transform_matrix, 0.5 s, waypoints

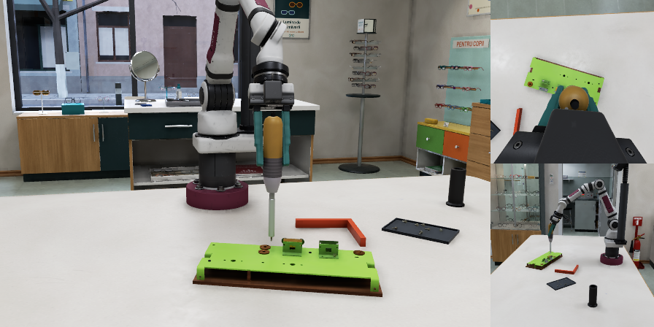R 463 20 209, 39 -6 -92, -16 -99 0, 35. Camera 1318 -231 385, -95 22 -20, 23 97 1
matrix: 0.907 -0.165 0.387 0.463 -0.153 -0.986 -0.061 0.020 0.392 -0.003 -0.920 0.209; gripper: 0.035

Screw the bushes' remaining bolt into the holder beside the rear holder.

matrix: 0.902 -0.160 0.400 0.474 -0.153 -0.987 -0.051 0.115 0.403 -0.015 -0.915 0.232; gripper: 0.000
